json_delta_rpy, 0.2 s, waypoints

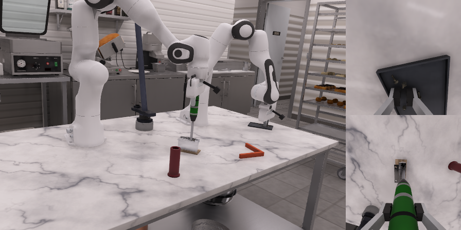R 407 -14 998, -1 -1 -100, 53 -85 0, 35. L 315 720 776, 0 0 -100, 24 -97 0, 9. Camera 1328 -910 1257, -74 62 -25, 63 77 6

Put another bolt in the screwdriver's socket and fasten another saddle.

{"right": {"position": {"x": -1.1, "y": -0.6, "z": -7.0}, "rotation": {"roll": 0.4, "pitch": -0.1, "yaw": 0.0}, "grip": 0.00}, "left": {"position": {"x": 0.2, "y": -0.1, "z": -1.0}, "rotation": {"roll": 0.0, "pitch": -0.1, "yaw": -0.8}, "grip": 0.12}}
